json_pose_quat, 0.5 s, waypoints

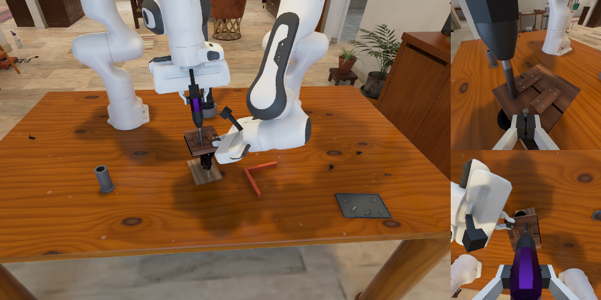R 447 -30 314, 1 7 -100, 9 -99 -7, 32. L 449 32 162, -38 -84 -38, -91 41 0, 2. Camera 1118 3 669, -78 6 -63, 7 100 1
{"right": {"position": [0.447, -0.030, 0.314], "rotation": [0.036, -0.998, -0.046, -0.005], "gripper": 0.032}, "left": {"position": [0.449, 0.032, 0.162], "rotation": [0.465, 0.449, -0.700, 0.302], "gripper": 0.002}}

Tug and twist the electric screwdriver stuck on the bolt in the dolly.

{"right": {"position": [0.447, -0.030, 0.313], "rotation": [0.037, -0.998, -0.051, -0.005], "gripper": 0.024}, "left": {"position": [0.448, 0.032, 0.165], "gripper": 0.000}}
